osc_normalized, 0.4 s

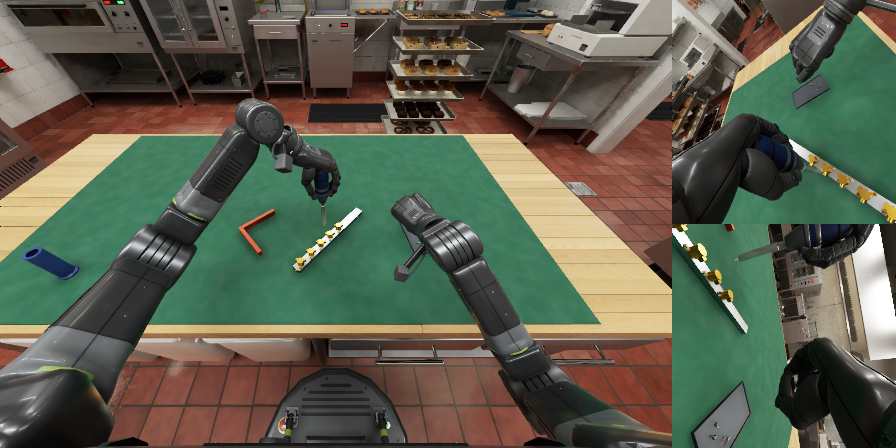R 504 -193 143, 55 -36 -75, 74 63 24, 0, tips 18 43 106, 19 52 107, 7 45 63, -10 43 56, -22 42 51. L 539 35 208, 4 1 -100, -34 94 -1, 24, tips 20 -26 124, 24 -67 125, 4 -64 124, -10 -43 56, -22 -42 50. Base. Head 0 46. Camera 105 -1 589, 65 0 -76, 0 -100 0

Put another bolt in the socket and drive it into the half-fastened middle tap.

[0.053, 0.230, -0.035, 0.652, 0.375, -0.042, 1.00, -0.001, 0.006, -0.002, 0.000, 0.000, 0.000, 0.000, 0.000, 0.000, 0.000, 0.000, 0.000, 0.000, 0.000, 0.000, -0.058, 0.053, -0.194, -0.001, 0.007, -0.106, 0.81, 0.000, 0.000, 0.000, 0.000, 0.000, 0.000, 0.000, 0.000, 0.000, 0.000, 0.000, 0.000, 0.000, 0.000, 0.000, 0.000, 0.000, 0.000, 0.000, 0.000]
